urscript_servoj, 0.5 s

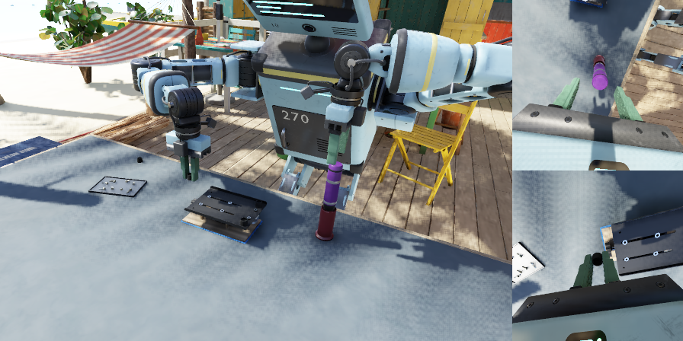R joints 120 49 -91 116 89 -89 64, 464 -212 106, 0 0 -100, -5 100 0, 19. L joints 151 43 -100 123 114 -88 -12, 396 164 244, 1 0 -100, -100 0 -1, 64. Torso joints 353. Base. Camera 1109 324 566, -78 -40 -47, -47 88 4
servoj([2.0954, 0.8526, -1.5813, 2.0160, 1.5555, -1.5554, 1.1137]) # right
rq_move(212) # right
servoj([2.6414, 0.7558, -1.7441, 2.1554, 1.9952, -1.5277, -0.2141]) # left
rq_move(107) # left
set_torso([0.353])
set_base([0.000, 0.000, 0.0000])

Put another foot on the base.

servoj([2.1005, 0.6212, -1.6044, 1.7326, 1.5517, -1.5298, 1.0552]) # right
rq_move(234) # right
servoj([2.6526, 0.7554, -1.7355, 2.1516, 2.0058, -1.5363, -0.2145]) # left
set_torso([0.348])
